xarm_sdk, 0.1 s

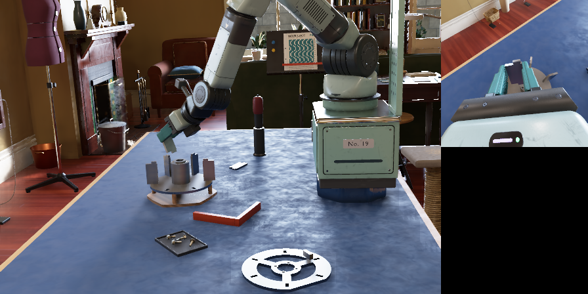R 505 49 191, 66 -51 -55, -57 -82 8, 33. Camera 162 1527 528, 13 -96 -25, -99 -12 -5
arm.set_servo_cartesian([504.7, 49.4, 191.0, 171.6, -56.3, -27.9])
arm.set_gripper_position(294)

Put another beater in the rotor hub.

arm.set_servo_cartesian([508.5, 85.0, 155.1, 169.7, -63.1, -17.4])
arm.set_gripper_position(2)
